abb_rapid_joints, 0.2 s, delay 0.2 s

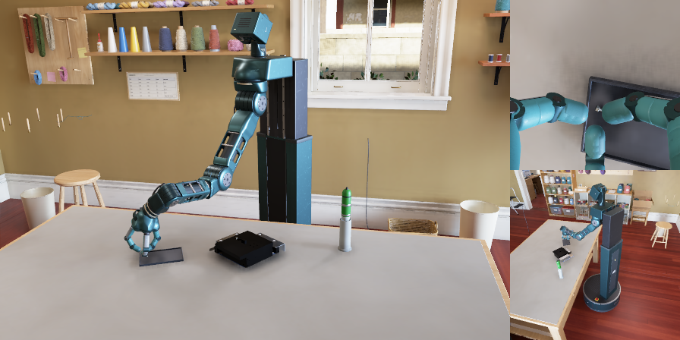R joints -11 38 64 -45 -78 -111, 645 14 777, 15 -11 -98, -54 82 -18, 16, tips 0 -16 137, 14 8 137, -14 8 136. Torso joints 586. Base. Camera 1427 1352 1548, -68 -67 -30, -70 71 -3
MoveAbsJ [-11.3,38.0,63.5,-45.1,-78.3,-111.1], vmax, fine, tool0;
g_MoveTo 15.8;
Set_thumb [0.0,-16.1,136.6];
Set_index [14.2,8.2,136.8];
Set_middle [-13.9,8.0,136.5];
Set_torso [586.4];
Set_base [0.0,0.0,0.0];

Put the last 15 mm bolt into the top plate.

MoveAbsJ [-11.3,37.7,61.5,-45.4,-76.7,-109.4], vmax, fine, tool0;
g_MoveTo 8.3;
Set_thumb [0.0,-13.2,135.2];
Set_index [10.8,6.3,134.6];
Set_middle [-11.1,6.1,134.4];
